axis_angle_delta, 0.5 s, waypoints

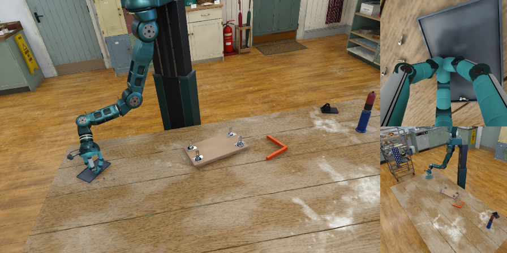R 491 -167 19, 16 13 -98, -76 -61 -21, 0, tips 0 -7 153, 5 3 152, -5 3 152. Base. Camera 1107 736 870, -72 -40 -56, -41 90 -11

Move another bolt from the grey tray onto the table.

position: -0.2 -0.1 1.3; rotation: 0.74 0.63 -0.22 0.1; gripper: 0.4; thumb: 0.0 1.5 -0.8; index: -1.6 -0.9 -1.1; middle: 1.6 -0.9 -1.1
